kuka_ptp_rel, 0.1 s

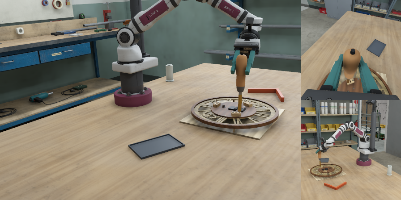R joints -24 51 73 -87 96 -85, 507 7 196, 21 -82 -53, -97 -25 0, 34. Camera 939 -892 428, -65 69 -31, 74 67 -6

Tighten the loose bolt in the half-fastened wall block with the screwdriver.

GRIP(0.3)
